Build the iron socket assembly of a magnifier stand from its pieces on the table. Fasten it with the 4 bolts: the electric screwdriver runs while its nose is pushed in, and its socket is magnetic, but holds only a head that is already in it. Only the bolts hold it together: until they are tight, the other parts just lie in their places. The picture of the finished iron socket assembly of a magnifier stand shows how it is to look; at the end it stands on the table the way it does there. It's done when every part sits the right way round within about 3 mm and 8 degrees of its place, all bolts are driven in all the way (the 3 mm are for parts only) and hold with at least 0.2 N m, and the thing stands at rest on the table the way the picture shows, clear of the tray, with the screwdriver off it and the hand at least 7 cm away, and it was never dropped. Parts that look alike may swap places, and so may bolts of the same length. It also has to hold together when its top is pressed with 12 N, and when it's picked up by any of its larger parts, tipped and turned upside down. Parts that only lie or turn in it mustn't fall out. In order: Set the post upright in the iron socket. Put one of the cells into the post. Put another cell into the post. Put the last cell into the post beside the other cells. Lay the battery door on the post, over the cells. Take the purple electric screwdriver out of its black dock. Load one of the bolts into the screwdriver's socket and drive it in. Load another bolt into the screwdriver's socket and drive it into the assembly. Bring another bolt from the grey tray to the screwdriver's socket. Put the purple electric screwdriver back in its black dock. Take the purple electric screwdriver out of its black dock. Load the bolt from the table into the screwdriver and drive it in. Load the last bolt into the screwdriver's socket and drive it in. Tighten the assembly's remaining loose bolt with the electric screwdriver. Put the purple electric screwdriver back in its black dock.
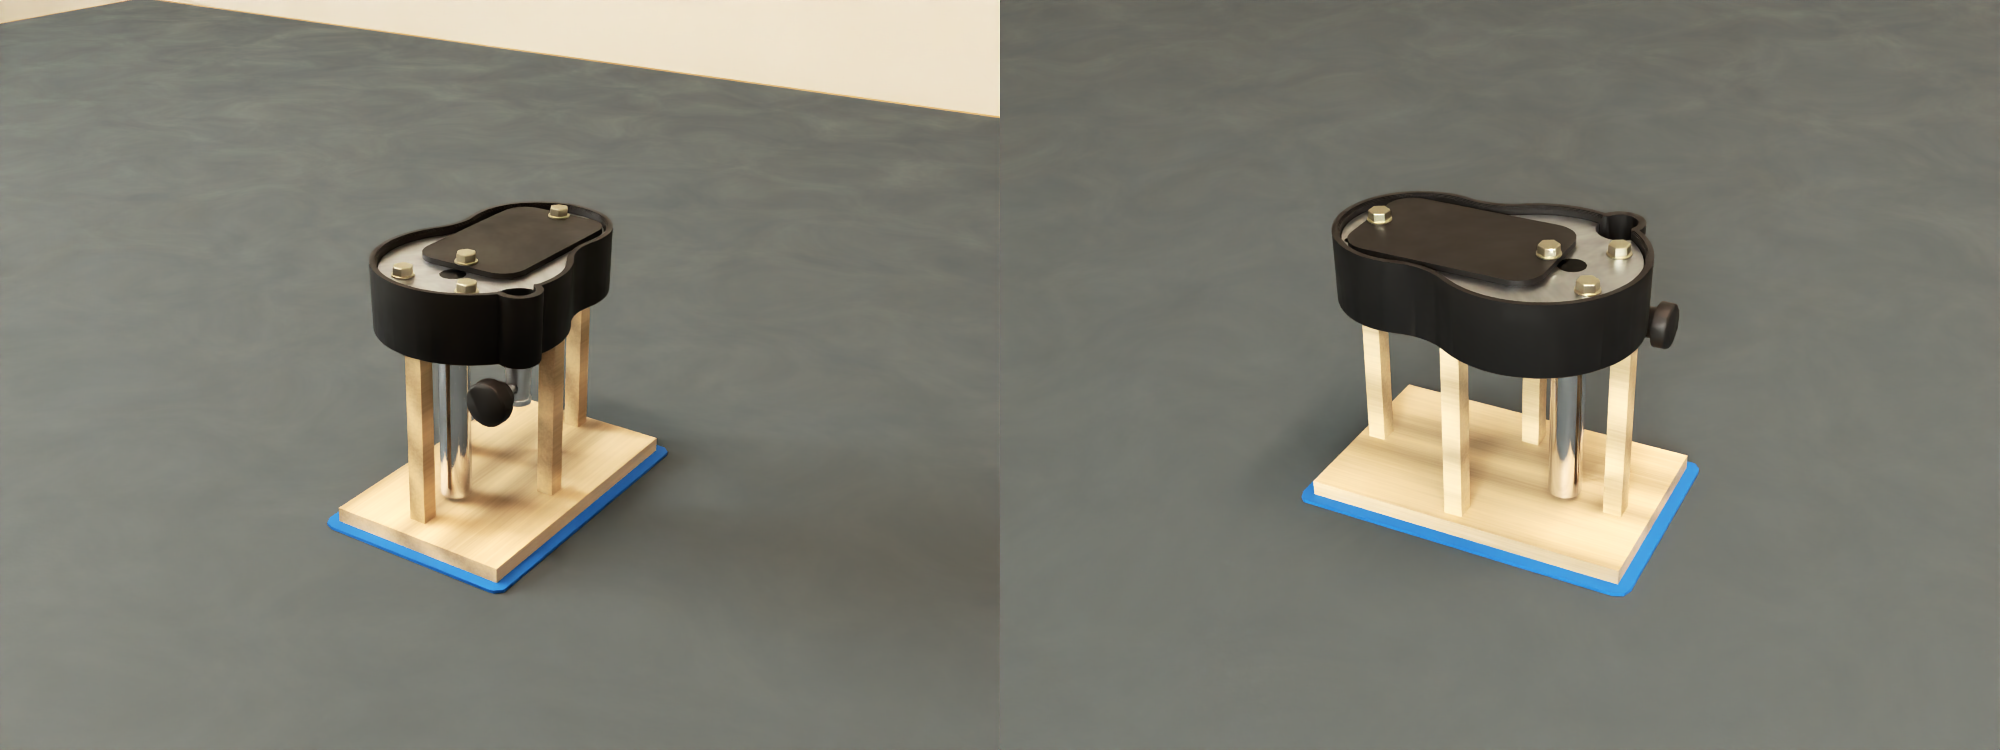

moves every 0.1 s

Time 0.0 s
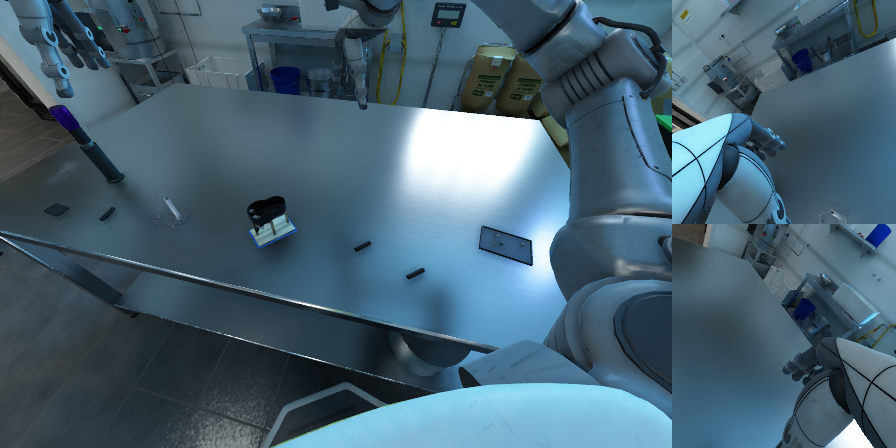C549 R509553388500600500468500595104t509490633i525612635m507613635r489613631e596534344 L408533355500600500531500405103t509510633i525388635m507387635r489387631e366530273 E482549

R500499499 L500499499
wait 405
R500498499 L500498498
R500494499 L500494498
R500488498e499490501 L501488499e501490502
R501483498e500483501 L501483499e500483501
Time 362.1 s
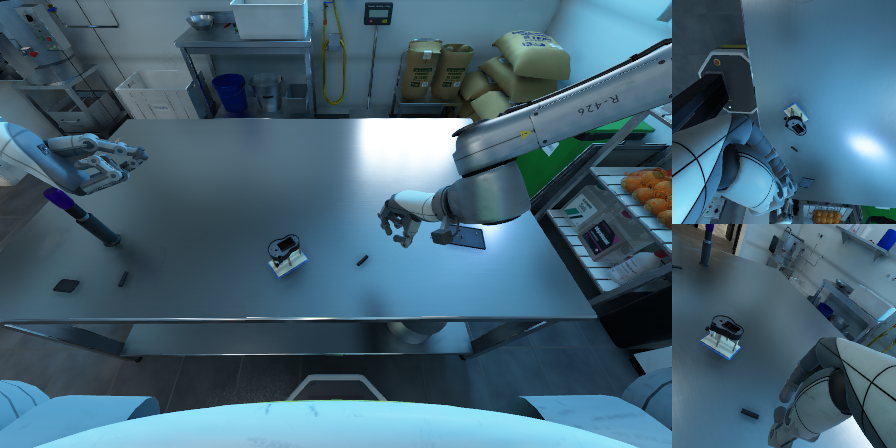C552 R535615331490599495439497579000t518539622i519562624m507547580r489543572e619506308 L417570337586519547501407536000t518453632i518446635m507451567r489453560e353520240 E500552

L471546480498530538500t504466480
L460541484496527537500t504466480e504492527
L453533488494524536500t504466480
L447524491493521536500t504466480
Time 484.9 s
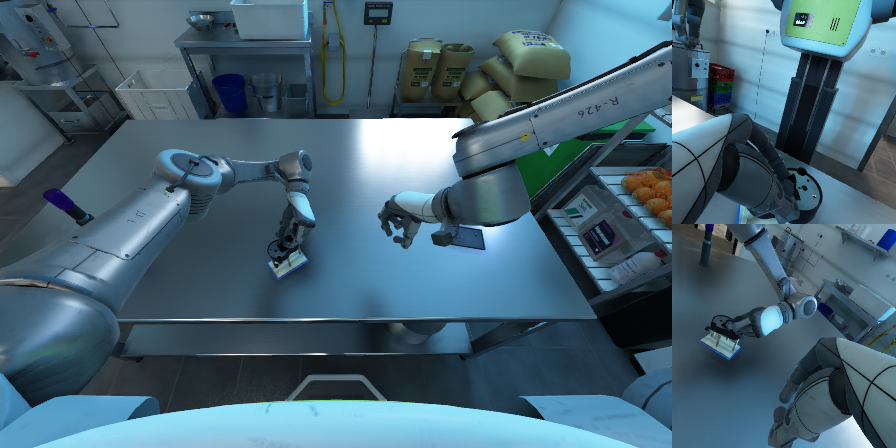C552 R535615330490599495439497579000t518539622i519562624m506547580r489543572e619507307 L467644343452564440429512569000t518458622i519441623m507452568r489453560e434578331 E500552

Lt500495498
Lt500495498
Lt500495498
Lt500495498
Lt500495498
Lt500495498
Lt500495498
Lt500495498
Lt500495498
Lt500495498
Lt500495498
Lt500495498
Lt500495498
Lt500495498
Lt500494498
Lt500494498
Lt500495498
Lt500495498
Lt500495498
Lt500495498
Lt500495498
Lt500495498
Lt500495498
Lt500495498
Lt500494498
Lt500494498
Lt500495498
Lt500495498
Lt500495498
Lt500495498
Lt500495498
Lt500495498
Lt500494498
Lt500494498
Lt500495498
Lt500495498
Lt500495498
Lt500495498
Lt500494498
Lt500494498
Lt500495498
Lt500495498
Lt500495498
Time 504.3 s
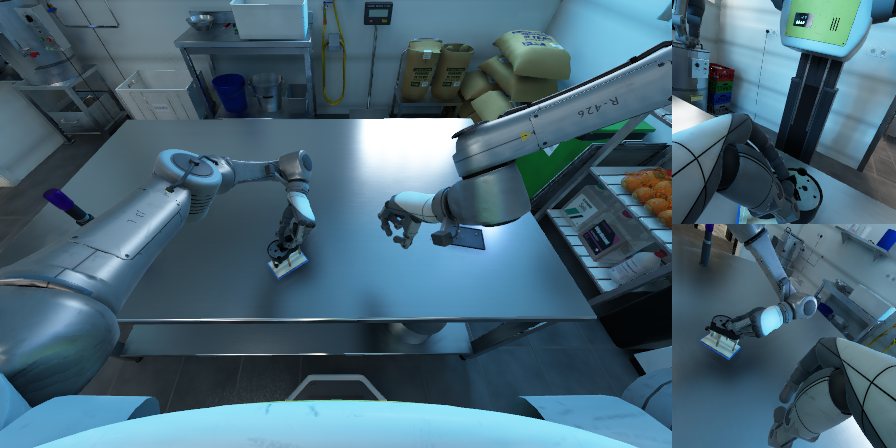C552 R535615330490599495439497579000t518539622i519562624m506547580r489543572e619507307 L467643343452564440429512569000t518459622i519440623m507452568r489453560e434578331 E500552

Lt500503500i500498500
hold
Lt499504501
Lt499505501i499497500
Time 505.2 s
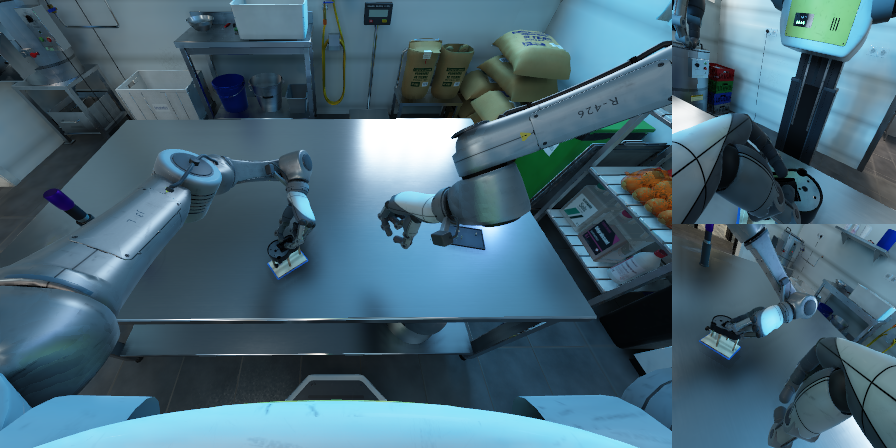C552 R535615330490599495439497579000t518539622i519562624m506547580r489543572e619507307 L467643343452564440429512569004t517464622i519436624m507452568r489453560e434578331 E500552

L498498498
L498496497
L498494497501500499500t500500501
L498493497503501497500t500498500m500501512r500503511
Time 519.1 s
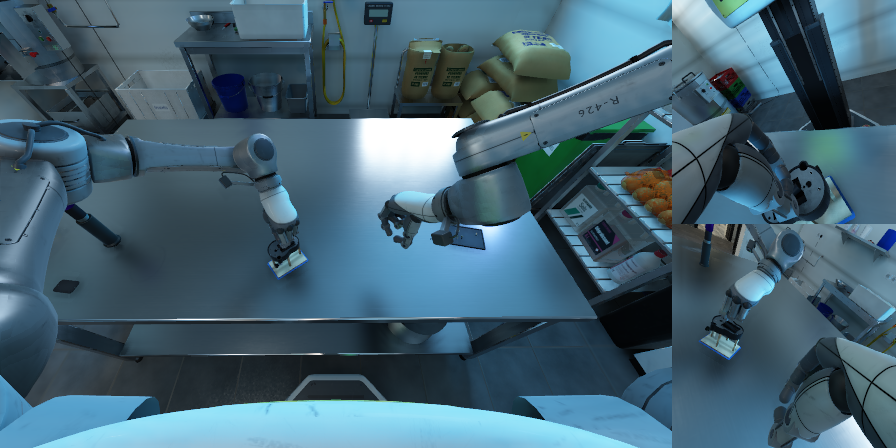C552 R535615330490599495439497579000t518539622i519562624m506547580r489543572e619507307 L466639342493599491439503579000t519456622i520445623m507452568r489454561e395559322 E500552

L501505498t500494498
L500505498t500494498
L500504498t500494498
L500503498t500494498
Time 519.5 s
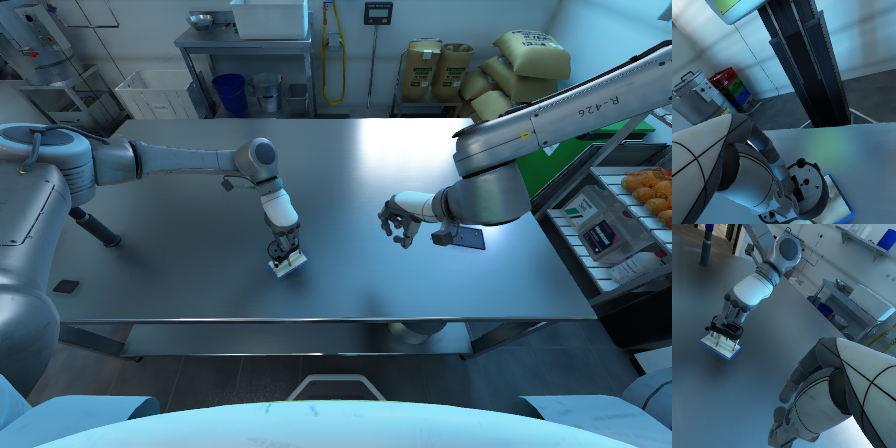C552 R535615330490599495439497579000t518539622i519562624m506547580r489543572e619507307 L467641342493599491439503579000t519456622i520445623m507452568r489454561e396560322 E500552

L500502499t500494498
L500502499t500494498
Lt500494497
L499500499t500494497
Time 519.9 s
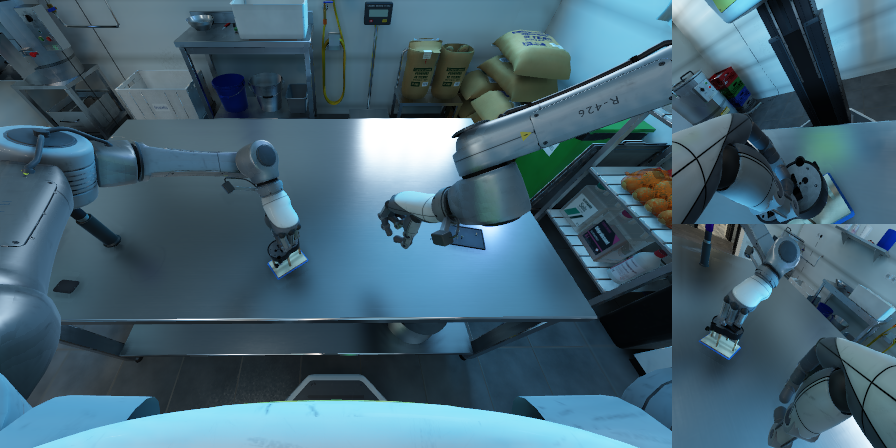C552 R535615330490599495439497579000t518539622i519562624m506547580r489543572e619507307 L467643342493599491439503579000t519456622i520445623m507452568r489454561e396561322 E500552

Lt500494498
L499499500t500494498
L499499500t500494498
L499500500t500494498
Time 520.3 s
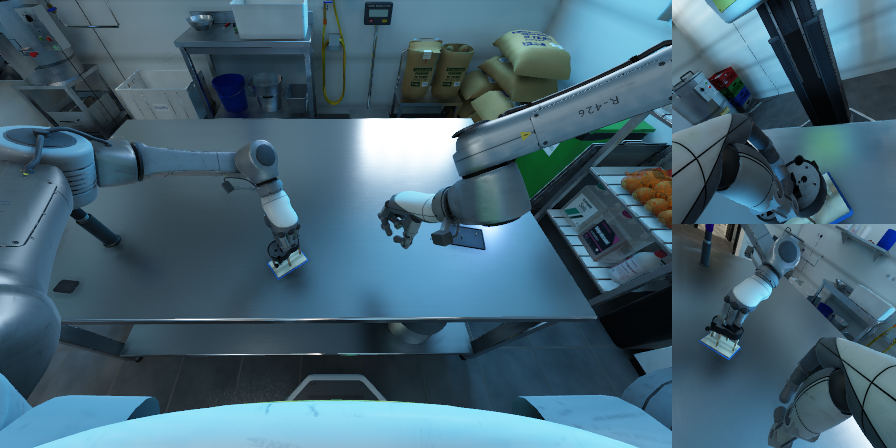C552 R535615330490599495439497579000t518539622i519562624m506547580r489543572e619507307 L466643342493599491439503579000t519456622i520445623m507452568r489454561e396561322 E500552

L499500500t500494498
Lt500494498
L499499500t500494498
Lt500494498
L499500500t500494498
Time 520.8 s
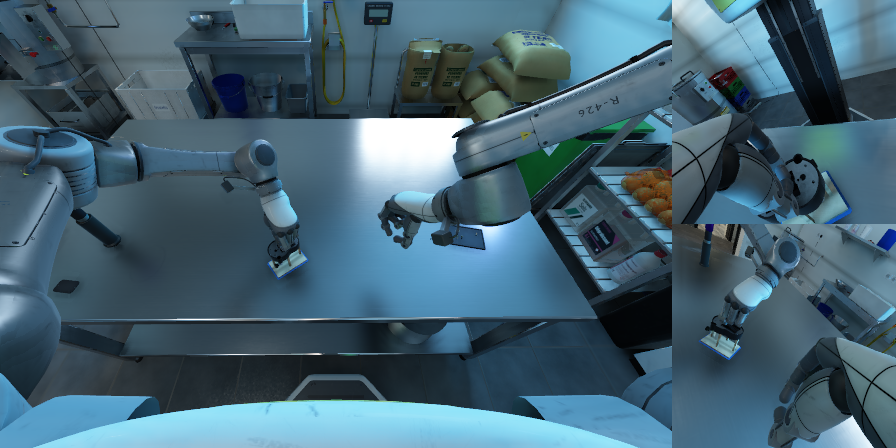C552 R535615330490599495439497579000t518539622i519562624m506547580r489543572e619507307 L466643342493599491439503579000t519456622i520445623m507452568r489454561e396561322 E500552

Lt500494497
Lt500494497
L500498499t500494498
L500496499501500500500t500494498
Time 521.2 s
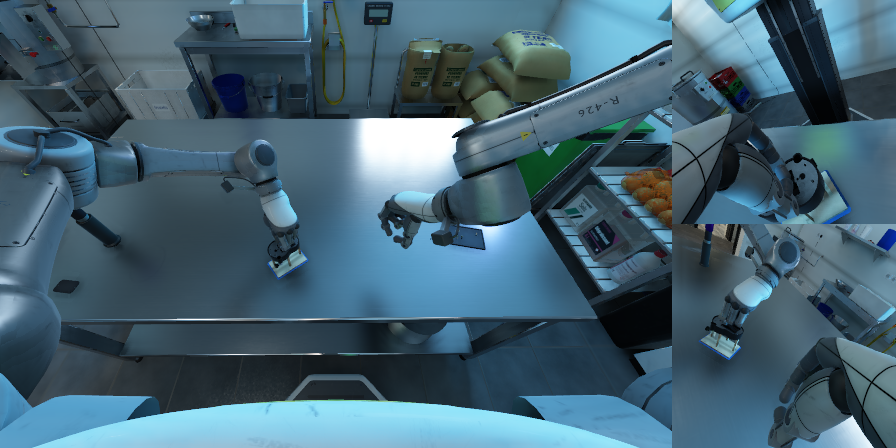C552 R535615330490599495439497579000t518539622i519562624m506547580r489543572e619507307 L466643343493599491439503579000t519456621i520445623m507452568r489454561e396561322 E500552

L500494499t500494498
L500493498t500494498
L501492497t500494498
L501491498t500494498
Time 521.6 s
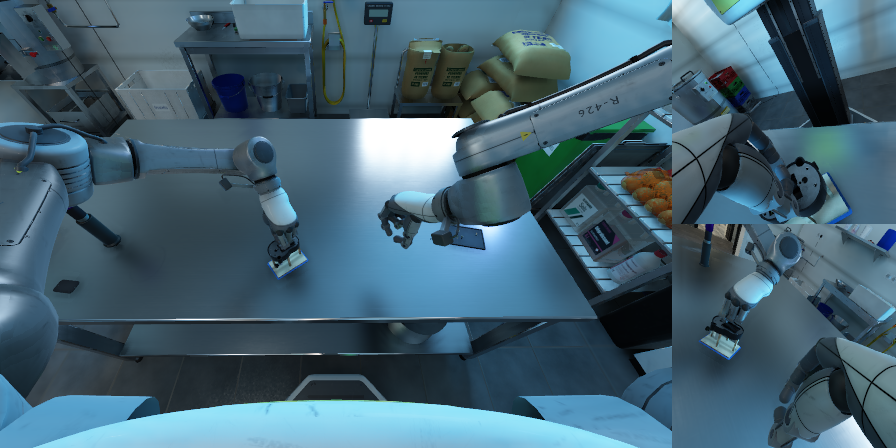C552 R535615330490599495439497579000t518539622i519562624m506547580r489543572e619507307 L466640342493599492439502579000t519456622i520445623m507452568r489454561e395559322 E500552

L501493499t500494498
Lt500494498
Lt500494498
Lt500494497
Lt500494497
Lt500494498
Lt500494498
Lt500494498
Lt500494498
Lt500494498
Lt500494498
Lt500494498
Lt500494498
Lt500494498
Lt500494497
Lt500494497
Lt500494498
Lt500494498
Lt500494498
Lt500494498
Lt500494498
Lt500494498
Lt500494498
Lt500494498
Lt500494498
Lt500494497
Lt500494497
Lt500494498
Lt500494498
Lt500494498
Lt500494498
Lt500494498
Lt500494498
Lt500494498
Lt500494498
Lt500494498
Lt500494497
Lt500494497
Lt500494498
Lt500494498
Lt500494498
Lt500494498
Lt500494498
Lt500494498
Lt500494498
Lt500494498
Lt500494498
Lt500494497
Lt500494497
Lt500494498
Lt500494498
Lt500494498
Lt500494498
Lt500494498
Lt500494498
Lt500494498
Lt500494498
Lt500494498
Lt500494497
Lt500494497
Lt500494498
Lt500494498
Lt500494498
Lt500494498
Lt500494498
Lt500494498
Lt500494498
Lt500494498
Lt500494498
Lt500494497
Lt500494497
Lt500494498
Lt500494498
Lt500494498
Lt500494498
Lt500494498
Lt500494498
Lt500494498
Lt500494498
Lt500494498
Lt500494497
Lt500494497
Lt500494498
Lt500494498
Lt500494498
Lt500494498
Lt500494498
Lt500494498
Lt500494498
Lt500494498
Lt500494498
Lt500494497
Lt500494497
Lt500494498
Lt500494498
Lt500494498
Lt500494498
Lt500494498
Lt500494498
Lt500494498
Lt500494498
Lt500494498
Lt500494497
Lt500494497
Lt500494498
Lt500494498
Lt500494498
Lt500494498
Lt500494498
Lt500494498
Lt500494498
Lt500494498
Lt500494498
Lt500494497
Lt500494498
L500500498t500496498i500504498m500500502r500501501
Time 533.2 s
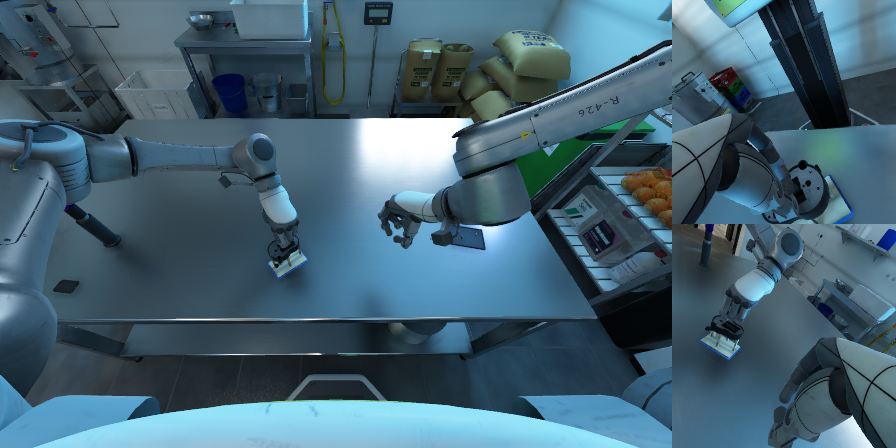C552 R535615330490599495439497579000t518539622i519562624m506547580r489543572e619507307 L466639342493599492439502579000t519456622i520445623m507452568r489454561e395558322 E500552

L499502498t500499500i500501500m500500504r500502505
L499503498t499504501i499494501m499500507r500502508
L500504498t500501501i500496501m499501510r500500507
L501505498t499504500i499494500r500501506
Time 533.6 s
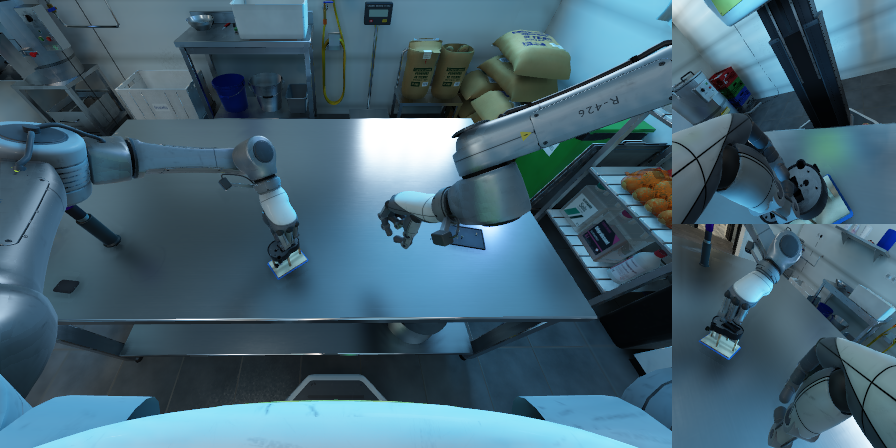C552 R535615330490599495439497579000t518539622i519562624m506547580r489543572e619507307 L466640342493599492439502579000t518458622i519441623m507452573r489456567e395559322 E500552

L501504498t499506500i499494500m500501504
L500504499m500500502
L499504499
L500504499
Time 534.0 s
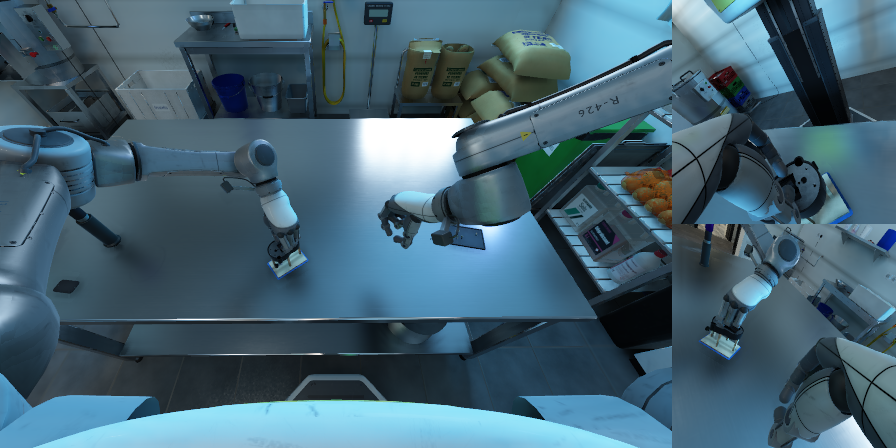C552 R535615330490599495439497579000t518539622i519562624m506547580r489543572e619507307 L466642342493599492439503579004t517464622i519435624m507453580r489457571e395561322 E500552

L500503499
L500503499
L500502499
L500501499
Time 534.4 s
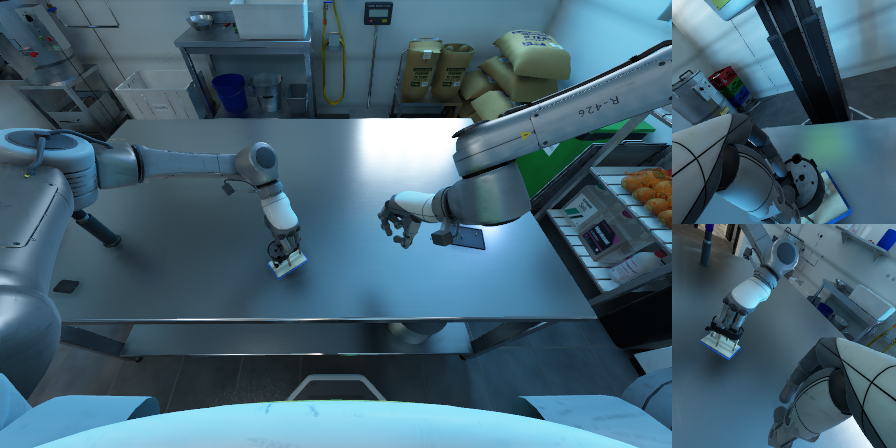C552 R535615330490599495439497579000t518539622i519562624m506547580r489543572e619507307 L466644342493599492439503579004t517464622i519434624m507453580r489457571e396562322 E500552

hold
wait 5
L499499499
L499499500
L499499501
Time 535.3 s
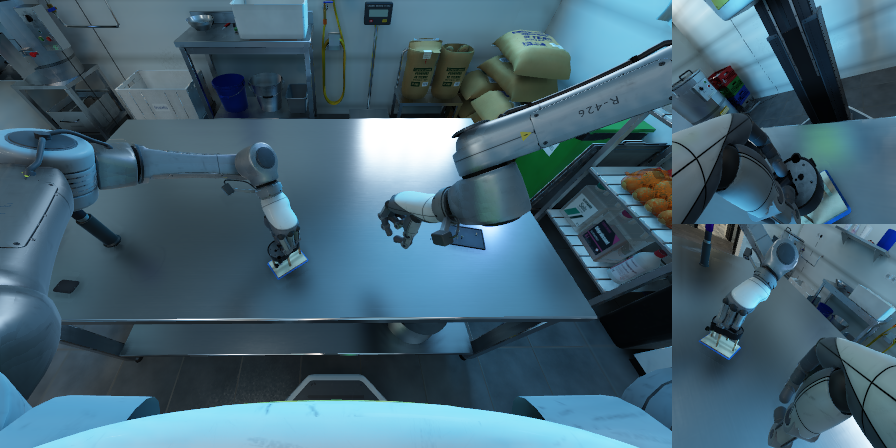C552 R535615330490599495439497579000t518539622i519562624m506547580r489543572e619507307 L466644342493599492439502579004t517464622i519434624m507453580r489457571e395562322 E500552

L499499501
hold
L499499500
hold
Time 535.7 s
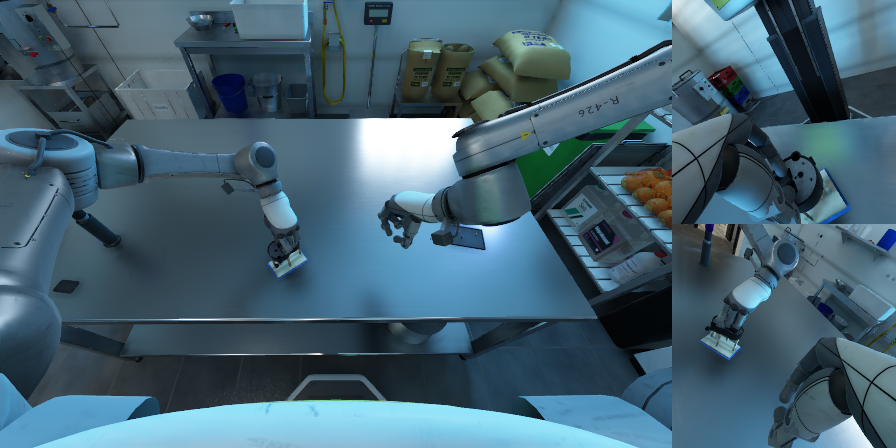C552 R535615330490599495439497579000t518539622i519562624m506547580r489543572e619507307 L466644343493599492439503579004t517464622i519434624m507453580r489457571e396562322 E500552

L499498500
hold
L500498500
L500498500
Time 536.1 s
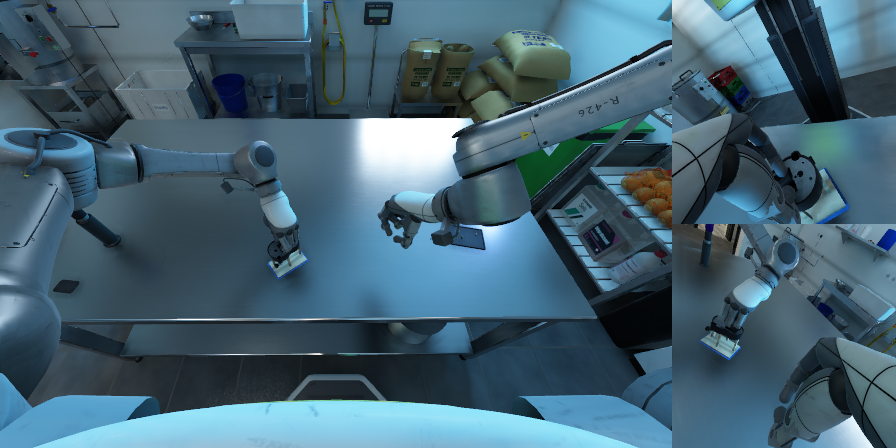C552 R535615330490599495439497579000t518539622i519562624m506547580r489543572e619507307 L465644343493599492439502579004t517464622i518434624m507453580r489457571e396561322 E500552

L499498500
hold
L500499500
L500499500
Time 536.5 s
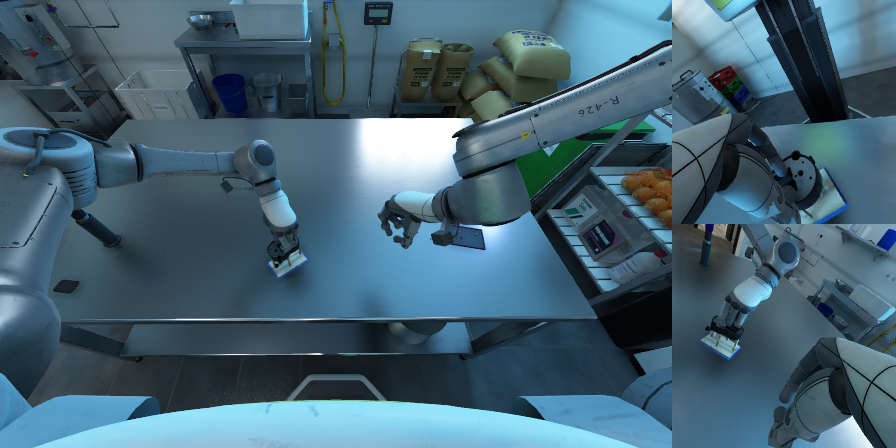C552 R535615330490599495439497579000t518539622i519562624m506547580r489543572e619507307 L465643343493599492439502579004t517464622i518434624m507453580r489457571e396561322 E500552

hold
hold
hold
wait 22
Li500501499
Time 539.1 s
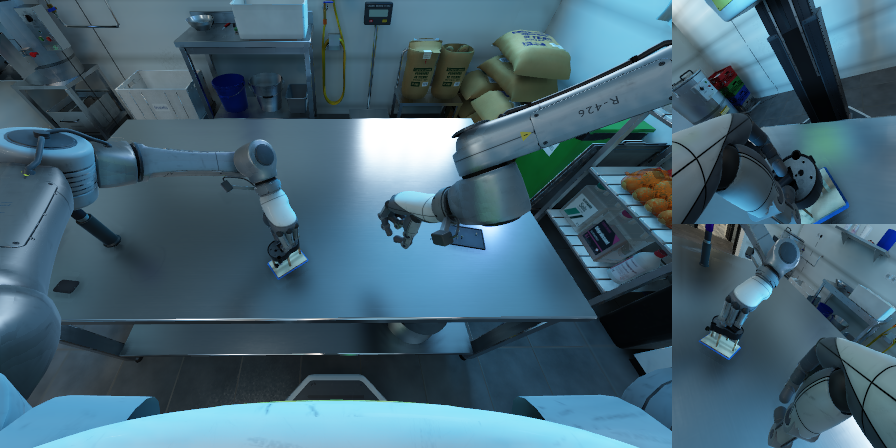C552 R535615330490599495439497579000t518539622i519562624m506547580r489543572e619507307 L465643344493599492439502579004t517464622i518434624m507453580r489457571e396561322 E500552

hold
hold
hold
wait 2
Li500500501
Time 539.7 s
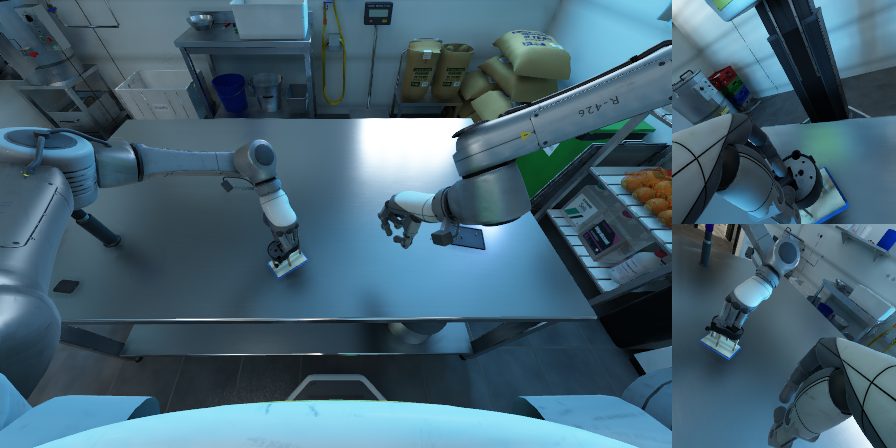C552 R535615330490599495439497579000t518539622i519562624m506547580r489543572e619507307 L465643343493599492439502579004t517464622i518434623m507453580r489457571e396561322 E500552

hold
hold
hold
hold
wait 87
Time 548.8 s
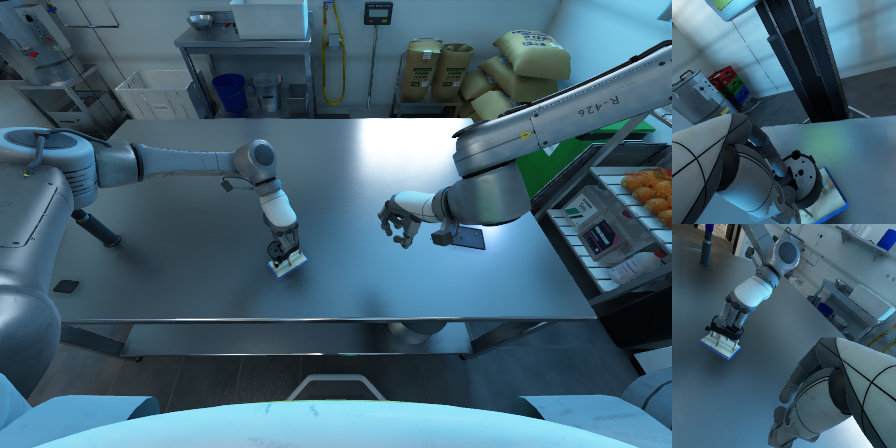C552 R535615330490599495439497579000t518539622i519562624m506547580r489543572e619507307 L465643344493599492439502579004t517464622i518434624m507453580r489457571e396561322 E500552

L499499499
hold
hold
L500499498i500500499
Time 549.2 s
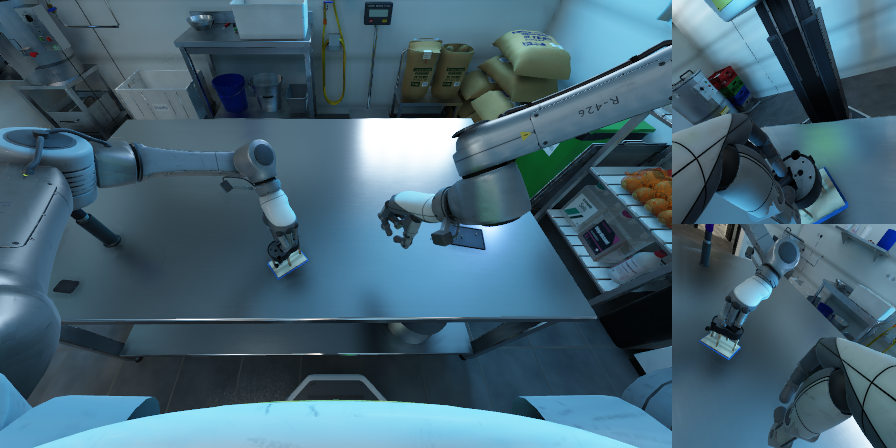C552 R535615330490599495439497579000t518539622i519562624m506547580r489543572e619507307 L465643343493599492439502579004t517464622i518434624m507453580r489457571e395561322 E500552

L501499498
L502498497
hold
L501497498
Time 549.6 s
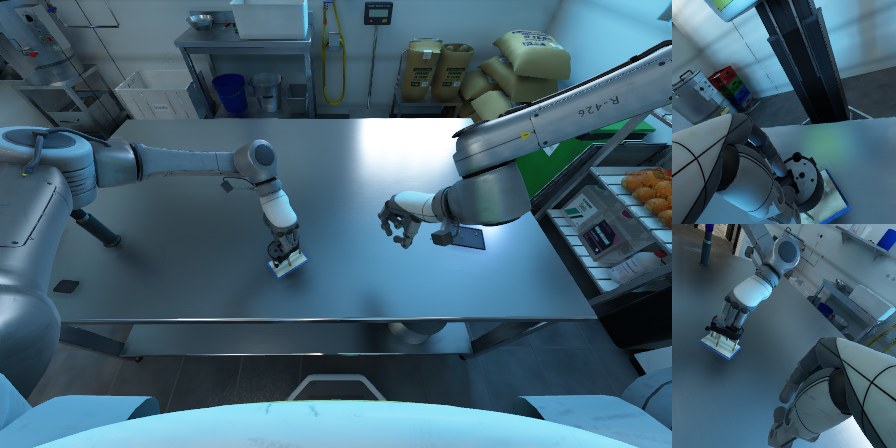C552 R535615330490599495439497579000t518539622i519562624m506547580r489543572e619507307 L466643343493599492439502579004t517464622i518434623m507453580r489457571e395561322 E500552

L500496498t500499500
L500495498i500501501
L501494498t500498500
L501494498t501496500i501505500
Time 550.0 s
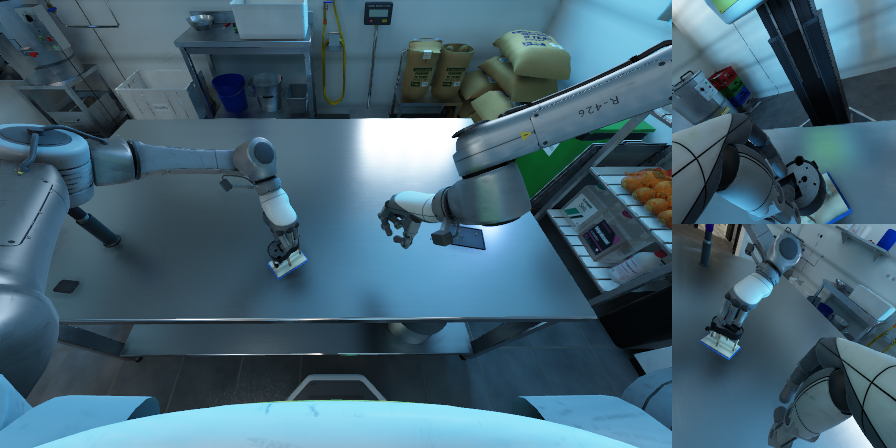C552 R535615330490599495439497579000t518539622i519562624m506547580r489543572e619507307 L466641342493599492439502579003t517463622i518435624m507453580r489457571e395560322 E500552

L500494498t501495499i501504498
L500495499t501486495i502513493m500500497r500500498
L500496499t502477490i504521488r500500497
Lt503475487i505523486m500500496r500500497
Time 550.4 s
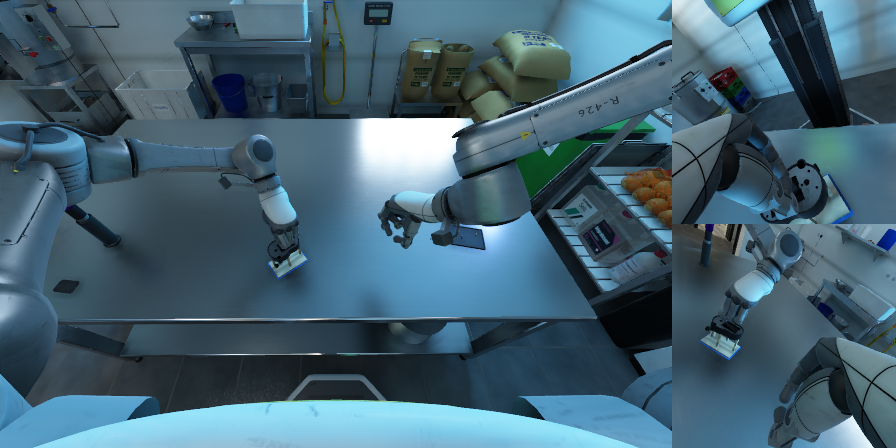C552 R535615330490599495439497579000t518539622i519562624m506547580r489543572e619507307 L466639342493599492439502579000t519454620i520443620m507453578r489457569e395559322 E500552

Lt502478489m500500497r500500497
Lt502477488i504520487m500500497r500500497
Lt502477488m500500497r500500497
Lt502477488m500500497r500500497
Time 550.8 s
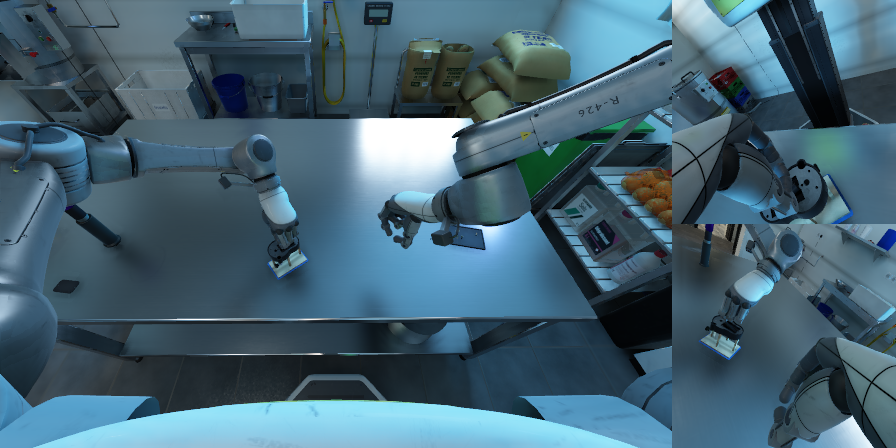C552 R535615330490599495439497579000t518539622i519562624m506547580r489543572e619507307 L466639342493599492439502579000t519453620i520444621m507453573r489457565e395559322 E500552

Lt502477488i504521487m500500497r500499497
Lt502477488m500500497r500499497
Lt502477487i504521486m500500497
Lt503476487i505521486m500499497r500499498
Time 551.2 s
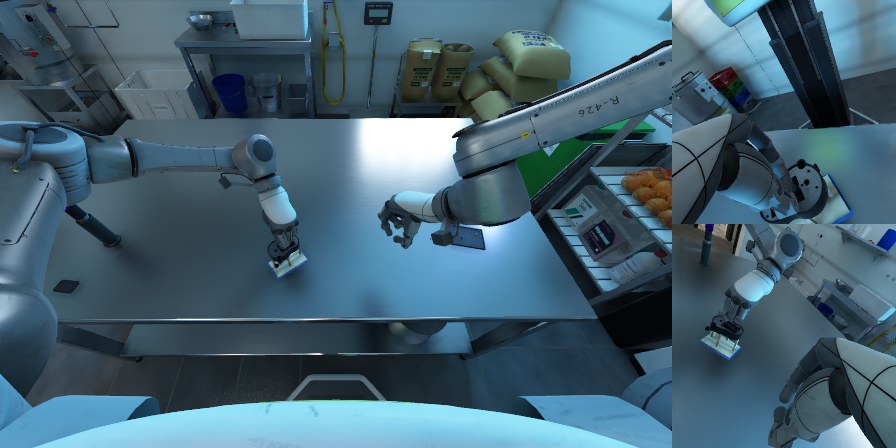C552 R535615330490599495439497579000t518539622i519562624m506547580r489543572e619507307 L466639342493599492439502579000t519454621i520444621m507453569r489456562e395559322 E500552

Lt503476487
Lt503476487m500499499r500499499
Lt503476487i505521486r499498499
Lt503476487
Lt503476487
Lt503476487
Lt503476487
Lt503476487
Lt503476487
Lt503476487
Lt503476487
Lt503476487
Lt503476487
Lt503476487
Lt503476487
Lt503476487
Lt503476487
Lt503476487
Lt503476487
Lt503476487
Lt503476487
Lt503476487
Lt503476487
Lt503476487
Lt503476487
Lt503476487
Lt503476487
Lt503476487
Lt503476487
Lt503476487
Lt503476487
Lt503476487
Lt503476487
Lt503476487
Lt503476487
Lt503476487
Lt503476487
Lt503476487
Lt503476487
Lt503476487
Lt503476487
Lt503476487
Lt503476487
Lt503476487
Lt503476487
Lt503476487
Lt503476487
Lt503476487
Lt503476487
Lt503476487
Lt503476487
Lt503476487
Lt503476487
Lt503476487
Lt503476487
Lt503476487
Lt503476487
Lt503476487
Lt503476487
Lt503476487
Lt503476487
Lt503476487
Lt503476487
Lt503476487
Lt503476487
Lt503476487
Lt503476487
Lt503476487
Lt503476487
Lt503476487
Lt503476487
Lt503476487
Lt503476487
Lt503476487
Lt503476487
Lt503476487
Lt503476487
Lt503476487
Lt503476487
Lt503476487
Lt503476487
Lt503476487
Lt503476487
Lt503476487
Lt503476487
Lt503476487
Lt503476487
Lt503476487
Lt503476487
Lt503476487
Lt503476487
Lt503476487
Lt503476487
Lt503476487
Lt503476487
Lt503476487
Lt503476487
Lt503476487
Lt503476487
Lt503476487
Lt503476487
Lt503476487
Lt503476487
Lt503476487
Lt503476487
L500500499t503476487
L500501499t503476487
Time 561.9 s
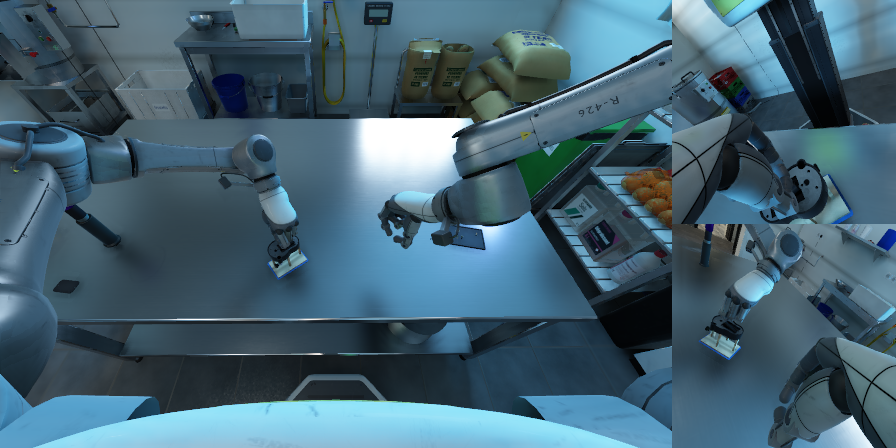C552 R535615330490599495439497579000t518539622i519562624m506547580r489543572e619507307 L466639342493599492439502579000t519454621i520444621m507452568r488453560e395559322 E500552

L500503499t503476487
L501505499t503476487
L501505498t503476487
L500504498t503476487
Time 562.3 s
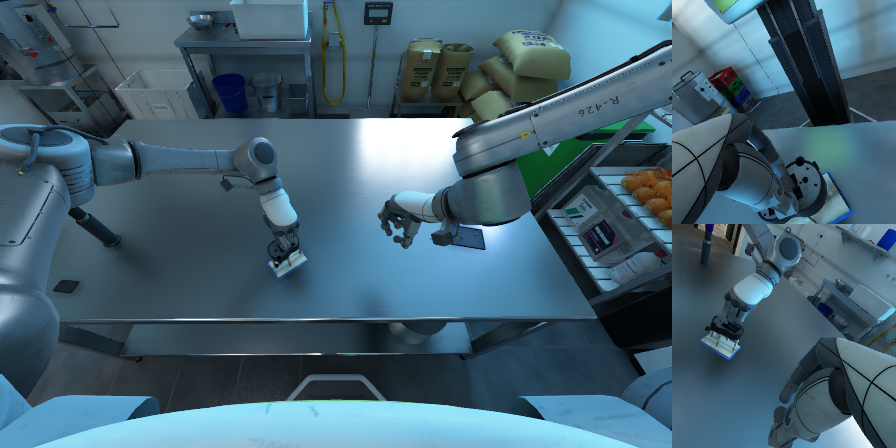C552 R535615330490599495439497579000t518539622i519562624m506547580r489543572e619507307 L466642342493599492439503579000t519454621i520444621m507452568r488453560e395560322 E500552

L500503498t503476487
L500502499t503476487
L500502500t503476487
Lt503476487
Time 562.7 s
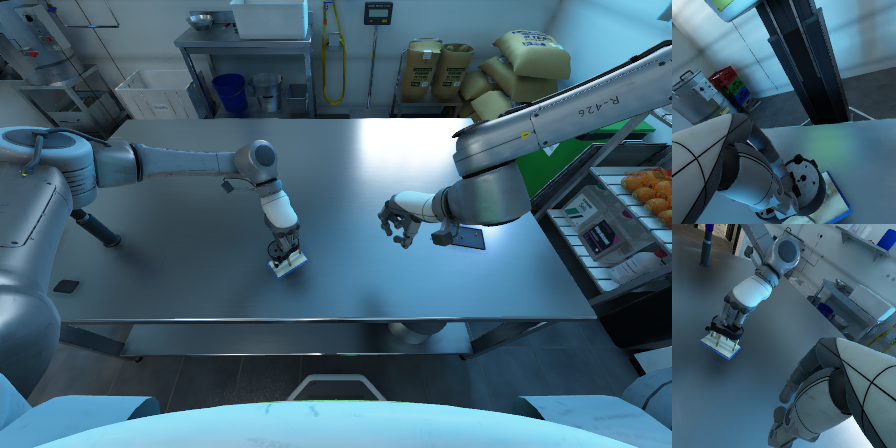C552 R535615330490599495439497579000t518539622i519562624m506547580r489543572e619507307 L466643342493599492439503579000t519454621i520444621m507452568r488453560e395561322 E500552

L500501499t503476487
L500501500t503476487
L500502499t503476487
L500502499t503476487
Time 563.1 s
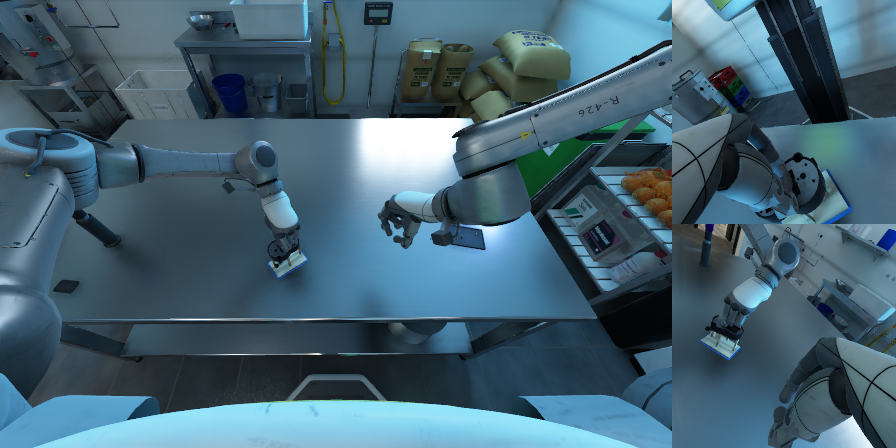C552 R535615330490599495439497579000t518539622i519562624m507547580r489543572e619507307 L466644342493599492439503579000t519453620i520445621m507452568r488453560e396562322 E500552

L499502499t503477487
L499501499t503477487
L500501498t503477487
L500501499t502478489
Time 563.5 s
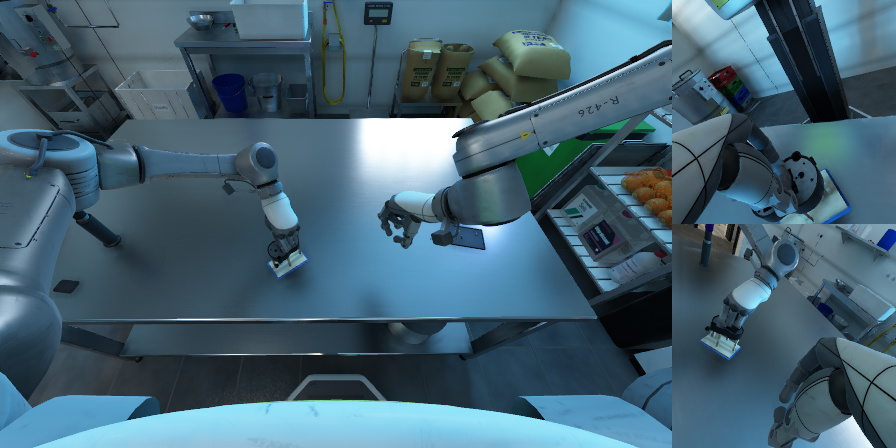C552 R535615330490599495439497579000t518539622i519562624m507547580r489543572e619507307 L466645342493599492439503579000t520451619i520445621m507452568r488453560e396562322 E500552

L500501499t502478489i505520486
Lt502478489
Lt502478488i505521485
Lt502478488
Lt502478488
Lt502478488
Lt502478488
Lt502478488
Lt502478488
Lt502478488
Lt502478488
Lt502478488
Lt502478488
Lt502478488
Lt502478488
Lt502478488
Lt502478488
Lt502478488
Lt502478488
Lt502478488
Lt502478488
Lt502478488
Lt502478488
Lt502478488
Lt502478488
Lt502478488
Lt502478488
Lt502478488
Lt502478488
Lt502478488
Lt502478488
Lt502478488
Lt502478488
Lt502478488
Lt502478488
Lt502478488
Lt502478488
Lt502478488
Lt502478488
Lt502478488
Lt502478488
Lt502478488
Lt502478488
Lt502478488
Lt502478488
Lt502478488
Lt502478488
Lt502478488
Lt502478488
Lt502478488
Lt502478488
Lt502478488
Lt502478488
Lt502478488
Lt502478488
Lt502478488
Lt502478488
Lt502478488
Lt502478488
Lt502478488
Lt502478488
Lt502478488
Lt502478488
Lt502478488
Lt502478488
Lt502478488
Lt502478488
Lt502478488
Lt502478488
Lt502478488
Lt502478488
Lt502478488
Lt502478488
Lt502478488
Lt502478488
Lt502478488
Lt502478488
Lt502478488
Lt502478488
L500498499t502480490i504519487m500499498r500500499
